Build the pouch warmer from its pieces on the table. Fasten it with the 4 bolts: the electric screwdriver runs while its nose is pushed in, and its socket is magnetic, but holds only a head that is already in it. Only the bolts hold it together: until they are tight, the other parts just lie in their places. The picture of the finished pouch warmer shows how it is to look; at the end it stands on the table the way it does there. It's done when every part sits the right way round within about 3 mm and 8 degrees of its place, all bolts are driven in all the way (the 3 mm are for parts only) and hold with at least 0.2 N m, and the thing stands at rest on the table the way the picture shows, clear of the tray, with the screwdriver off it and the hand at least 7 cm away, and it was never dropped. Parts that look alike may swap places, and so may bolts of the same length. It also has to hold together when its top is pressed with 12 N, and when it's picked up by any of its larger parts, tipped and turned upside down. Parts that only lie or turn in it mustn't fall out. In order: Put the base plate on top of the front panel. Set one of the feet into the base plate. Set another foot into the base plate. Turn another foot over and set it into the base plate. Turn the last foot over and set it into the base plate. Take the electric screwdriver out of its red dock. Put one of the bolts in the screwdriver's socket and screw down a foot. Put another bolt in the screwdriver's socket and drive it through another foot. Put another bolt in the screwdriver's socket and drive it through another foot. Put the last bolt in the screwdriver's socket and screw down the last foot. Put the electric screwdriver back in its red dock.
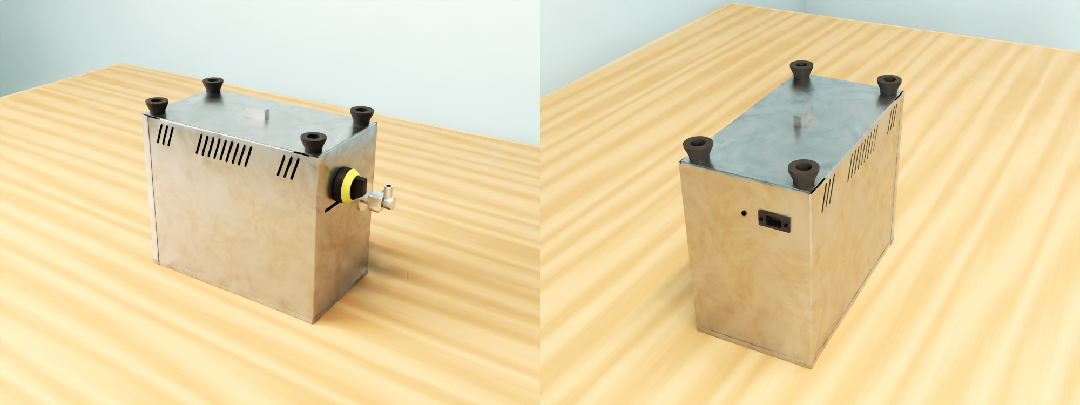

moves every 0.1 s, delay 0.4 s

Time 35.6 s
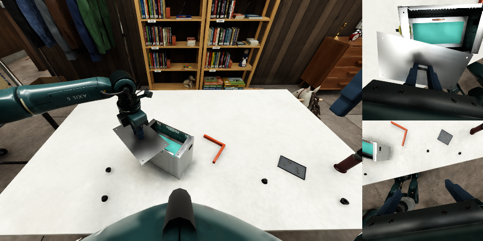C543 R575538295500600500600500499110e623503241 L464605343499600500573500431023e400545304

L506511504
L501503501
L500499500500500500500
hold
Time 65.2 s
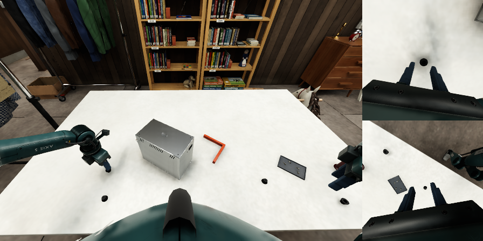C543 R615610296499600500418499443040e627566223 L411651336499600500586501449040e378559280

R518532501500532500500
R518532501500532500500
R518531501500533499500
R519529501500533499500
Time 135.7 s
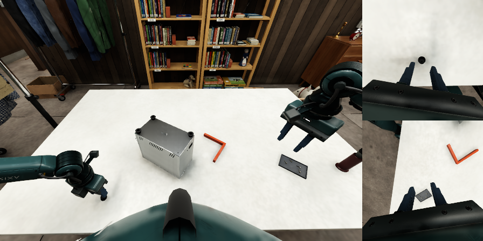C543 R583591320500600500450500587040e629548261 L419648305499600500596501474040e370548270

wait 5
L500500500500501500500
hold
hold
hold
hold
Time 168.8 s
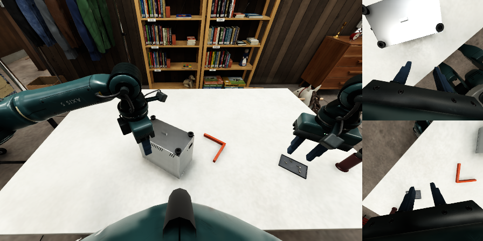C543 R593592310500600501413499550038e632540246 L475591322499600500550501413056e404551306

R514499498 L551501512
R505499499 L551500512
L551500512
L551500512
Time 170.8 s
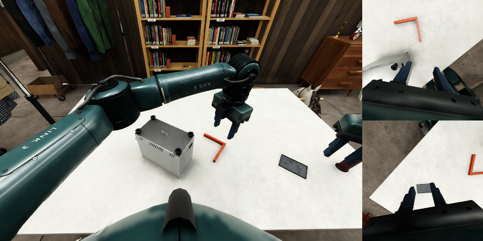C543 R611591307500600500413500550038e633541235 L535592335499600501550501413056e465545312

B500489500
B500487500
B500485500
B500483500
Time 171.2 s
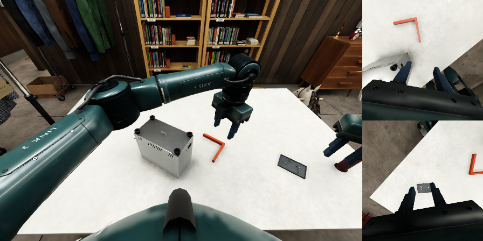C543 R611591307500600500413500550038e633541235 L535592335499600501550501413056e465545312

B500481500
B500479500
B500477500
B501475500
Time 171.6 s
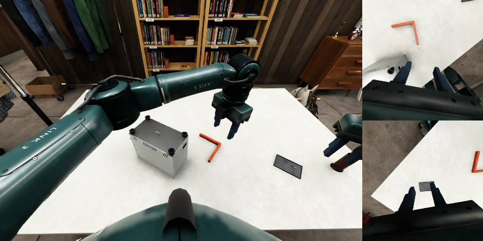C543 R611591307500600500413500550038e633541235 L535592335499600501550501413056e465545312

B501473500
B500471500
B500470500
B500468500
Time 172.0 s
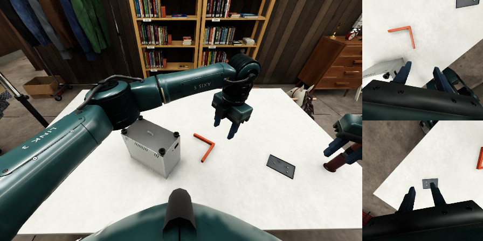C543 R611591307500600500413500550038e633541235 L535592335499600501550501413056e465545312

B500467500
R500501501 B500465500
B500464500
B501462500
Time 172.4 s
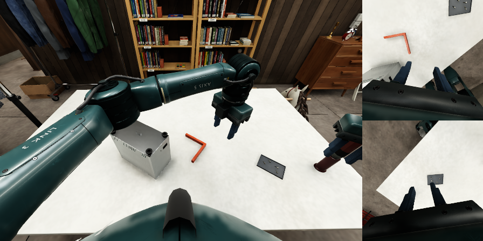C543 R611591307500600500413500550038e633541235 L535592335499600501550501413056e465545312

B501462500
B500461500
B500460500
B500459500
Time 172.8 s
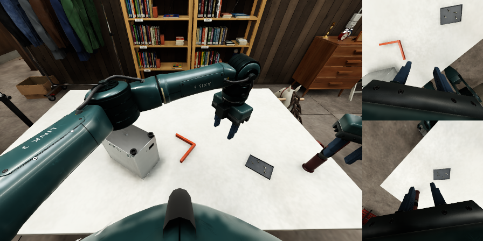C543 R611591307500600500413500550038e633541235 L535592335499600501550501413056e465545312

B500459500
B500458500
B501458500
B501458500
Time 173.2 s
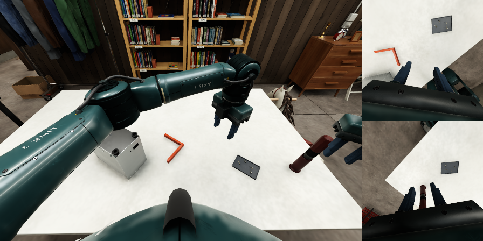C543 R611591307500600500413500550038e633541235 L535592335499600501550501413056e465545312

B500458500
B500458500
B500458500
B501458500
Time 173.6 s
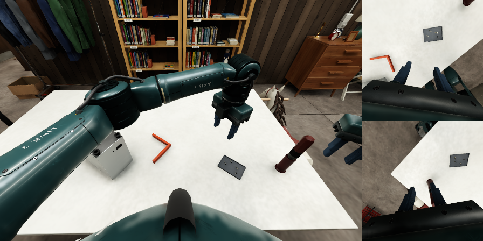C543 R611591307500600500413500550038e633541235 L535592335499600501550501413056e465545312

B500459501
B500459500
B500460500
B501461500
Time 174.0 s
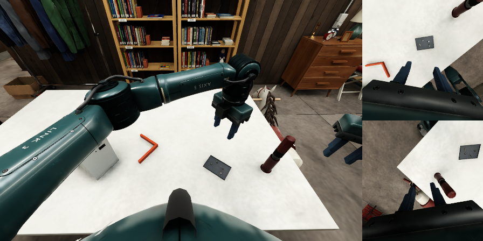C543 R611591307500600500413500550038e633541235 L535592335499600501550501413056e465545312

B501462500
B500463500
B500464500
B500466500
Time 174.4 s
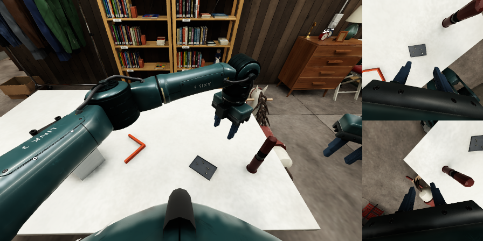C543 R611591307500600500413500550038e632541235 L535592335499600501550501413056e465545312

B500467500
B500469500
B500470500
B500472500
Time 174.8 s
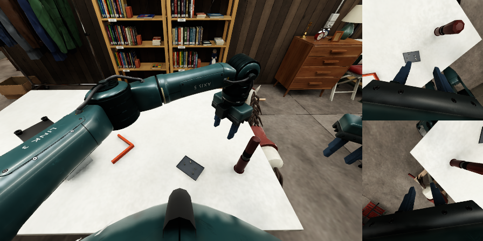C543 R611591307500600500413500550038e633541235 L535592335499600501550501413056e465545312

B500473500
B501475500
B501477500
B500480500
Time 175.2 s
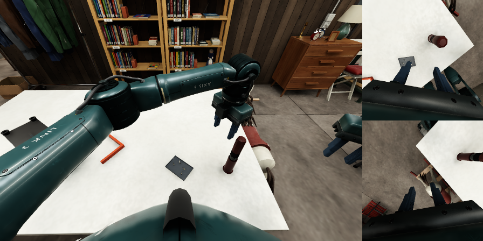C543 R611591307500600500413500550038e633541235 L535592335499600501550501413056e465545312

B500482500
B500484500
B500486500
B500488500
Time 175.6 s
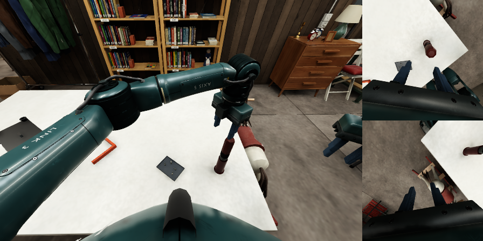C543 R611591307500600500413500550038e632541235 L535592335499600501550501413056e465545312

B500490500
B500492500
B500495500
hold
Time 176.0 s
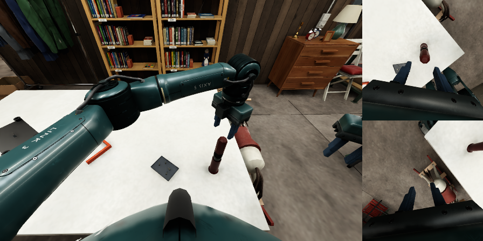C543 R611591307500600500413500550038e632541235 L535592335499600501550501413056e465545312

hold
hold
hold
hold
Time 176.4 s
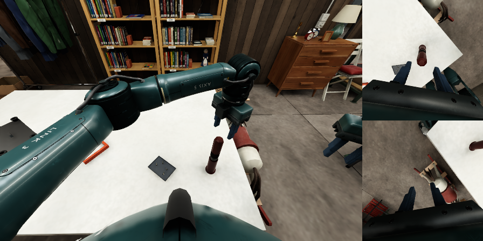C543 R611591307500600500413500550038e632541235 L535592335499600501550501413056e465545312

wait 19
L499503500500497500500
L499507499500493500500
L498510499500491500500
L498511500500490500500
L499512500500489500500
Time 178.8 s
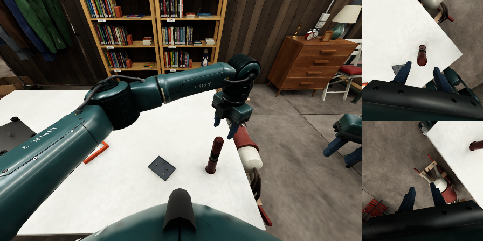C543 R611591307500600500413500550038e633541235 L535592335499600501550501414056e465545312

L499513500500489500500
L499515500500490500500
L499519500500491500500
L499525500500494500500
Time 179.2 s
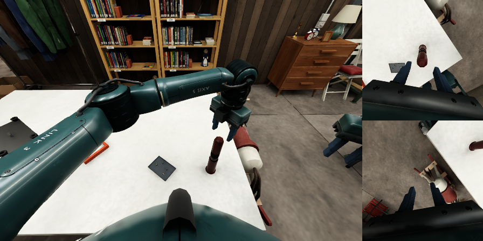C543 R611591307500600500413500550038e633541235 L534596335499600501561501421056e464548312

L499529500500497500500
L500531500
L500531500
L500527500
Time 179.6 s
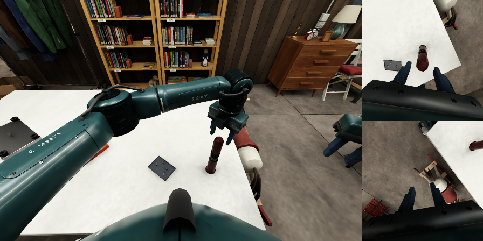C543 R611591307500600500413500550038e633541235 L534603335499600501572501430056e463552311

L500521500
L500512500
hold
hold
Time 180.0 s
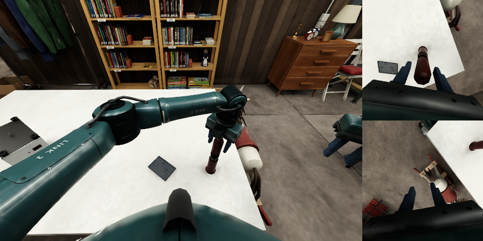C543 R611591307500600500413500550038e633541235 L534616335499600500573501431056e464558310

L500499500500500500460
L500499500500500500460
L500500500500500500460
L500500500500500500460
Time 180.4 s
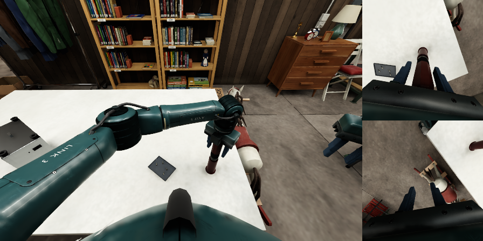C543 R611591307500600500413500550038e633541235 L534620335499600500573501431056e464560310

L500500500500500500463
hold
hold
hold
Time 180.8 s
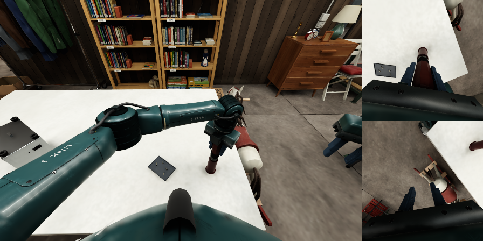C543 R611591307500600500413500550038e633541235 L534620335499600500573501431033e464560310

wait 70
L500498500
L500489500
L500477500
L500467499
L500463499
L500461500
L500461500
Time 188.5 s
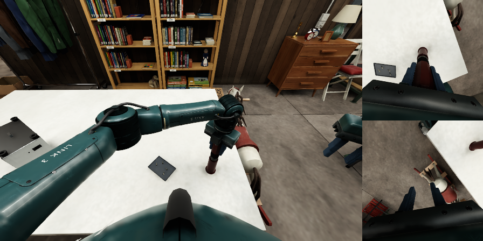C543 R611591307500600500413500550038e633541235 L534618335499600500573501431033e464558310

L500461500
L499462499
L495463496
L489464493
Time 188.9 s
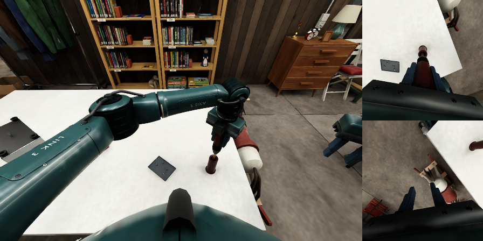C543 R611591307500600500413500550038e633541235 L534603335499600501573501431033e463550312

L479466486e476480506
Re500500500 L470468480e465475506
L464470475e459473505
Re500505500 L462471474e459472501
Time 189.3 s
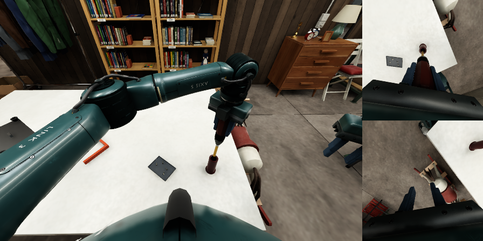C543 R611591307500600500413500550038e632541235 L532587334499600501573501431033e461542313

L463469474e460470497
L463472474e461470494
L464472475e462470491
L465474476
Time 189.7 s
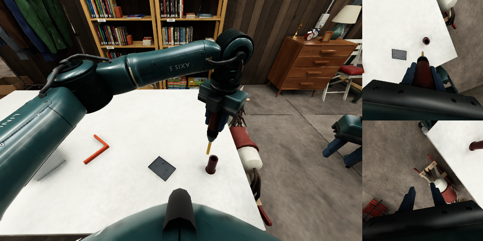C543 R611592307500600500413500550038e633541235 L520576325499600501573501431033e445532315

L472480481
L481484487
L491492494
L497496498
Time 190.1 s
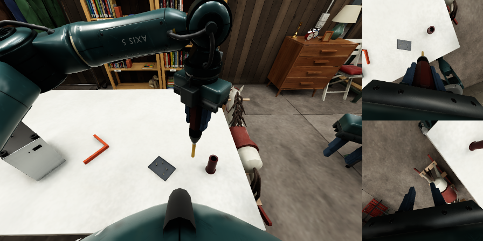C543 R611591307500600500413500550038e633542235 L505563315499600501573501431033e429521312

hold
L500499500
hold
hold
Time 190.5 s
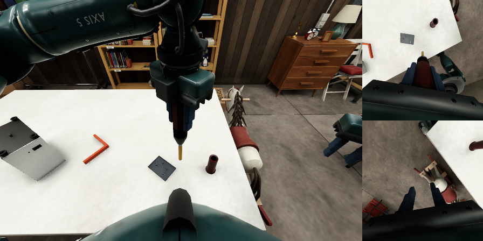C543 R611591307500600500413500550038e633541235 L498558310499600501573501431033e425519311

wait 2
B500502500
B500505500
B500509500
B500513500
B500517500
B500521500
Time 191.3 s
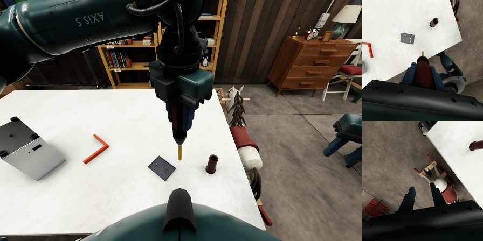C543 R611591307500600500413500550038e632541235 L498558310499600500573501431033e424519311

B500523500
B500526500
B500529500
B500532499
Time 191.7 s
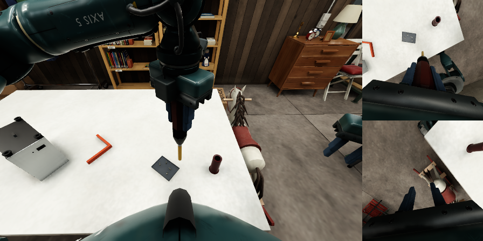C543 R611591307500600500413500550038e631541235 L498558310499600500573501431033e423519311

B500534499
B500536500
B500537500
B500538500
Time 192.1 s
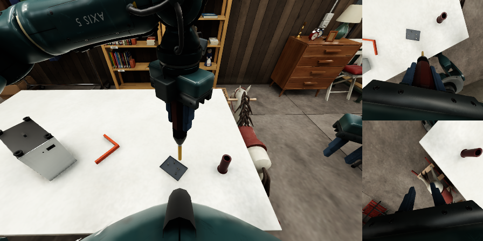C543 R611591307500600500413500550038e631541235 L498558310499600500573501431033e423519311

B501539500
B501540500
B500541500
B500541499
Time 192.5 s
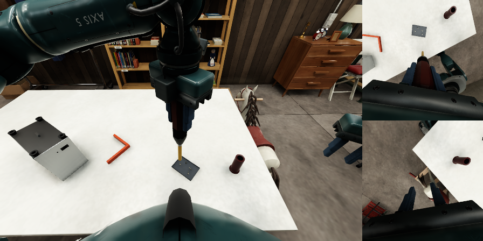C543 R611591307500600500413500550038e631541235 L498558310499600500573501431033e423519311

B500540499
B500539500
B500538500
B500537500
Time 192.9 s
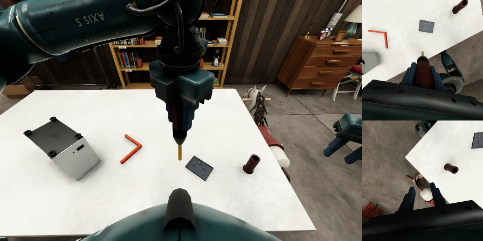C543 R611591307500600500413500550038e630541235 L498558310499600500573501431033e423519311

B500535500
B500532500
B500530500
B500527500
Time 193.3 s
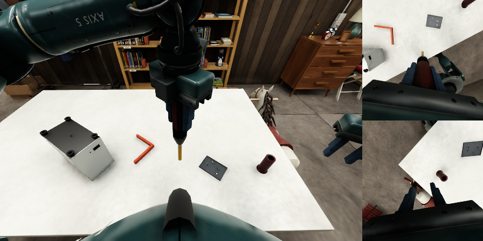C543 R611591307500600500413500550038e631541235 L498558310499600500573501431033e423519311

B500525500
B500522499
B500518499
B500514500
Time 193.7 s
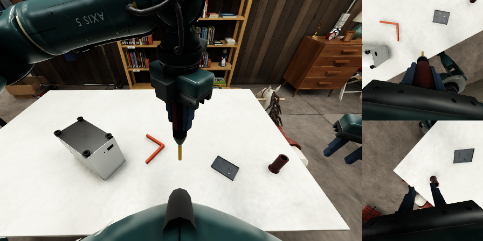C543 R611591307500600500413500550038e631541235 L498558310499600500573501431033e423519311

B500511501
B500508500
hold
hold
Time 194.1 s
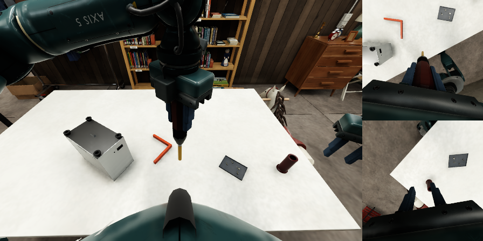C543 R611591307500600500413500550038e632541235 L498558310499600500573501431033e424519311

hold
hold
hold
hold
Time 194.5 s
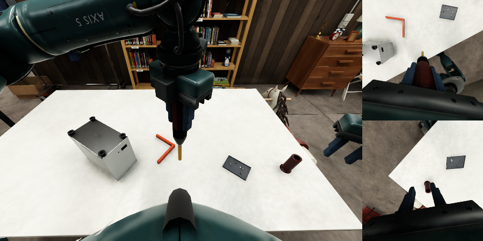C543 R611591307500600500413500550038e633541235 L498558310499600500573501431033e425519311

hold
hold
hold
hold
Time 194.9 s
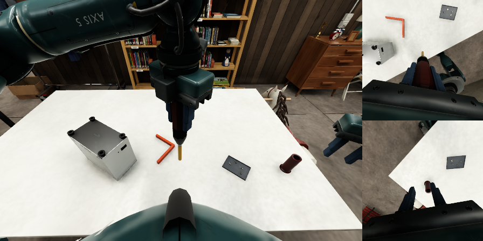C543 R611591307500600500413500550038e633541235 L498558310499600500573501431033e425519311

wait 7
R501500499500500500471
R506505495
R513512490
R509525490
R497537495
R481542503
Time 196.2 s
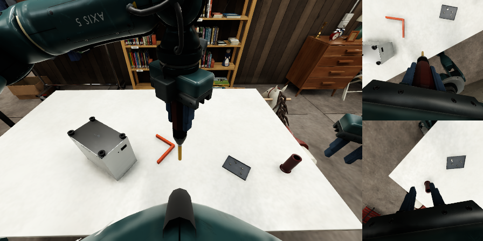C543 R612591306500600500413500550026e633542234 L498558310499600500573501431033e425519311

R470538511
R463533516
R460530518
R459529519
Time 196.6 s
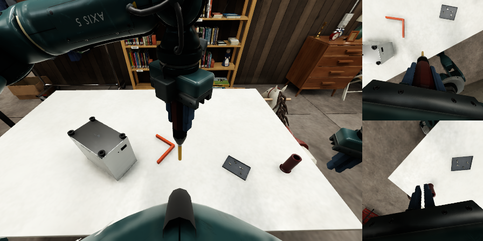C543 R611605304500600500413500550009e632542233 L498558310499600501573501431033e425519311

R459528519
R459528519e488506546
R459528519
R460528519
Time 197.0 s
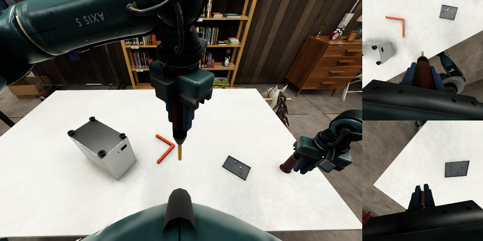C543 R595618312500600500413500550009e632543249 L498558310499600501573501431033e425519311

R460528519e478513544
R461527518
R462525518
R471523513
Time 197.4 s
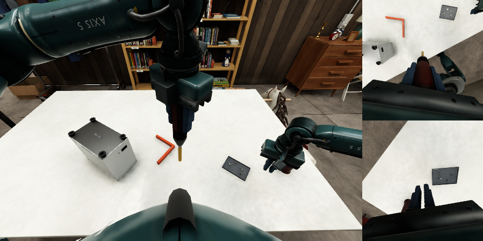C543 R578632320500600500413500550009e626549269 L498559310499600500573501431033e425519311

R482519508
R493512503
R498504501
hold
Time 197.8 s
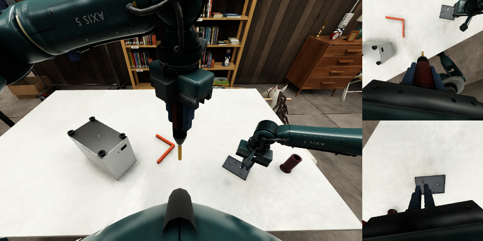C543 R563641327500600500413500550009e616553284 L498558310499600501573501431033e425519311

hold
R500500500
hold
hold
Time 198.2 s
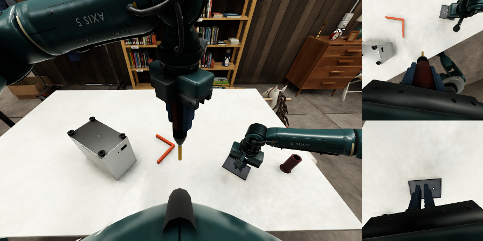C543 R561644328500600500413500550009e614555286 L498558310499600500573501431033e425519311

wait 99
R500500501500504500500
R502500502500510500500
R503500503500518500500
R504500503500525500500
R505501504500530500500
R505501505500531500500e500500500
R505501505500532500500
